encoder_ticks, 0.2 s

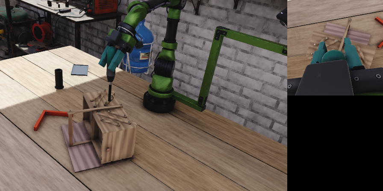R joints -20 -12 -14 109 -21 52 -5, 411 20 338, 62 1 -79, 1 -100 -1, 37. Camera 1016 626 708, -71 -51 -49, -63 77 12
1823,1916,1893,3290,1804,2636,1989,37

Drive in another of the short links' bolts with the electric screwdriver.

1830,1911,1867,3300,1824,2627,1951,27
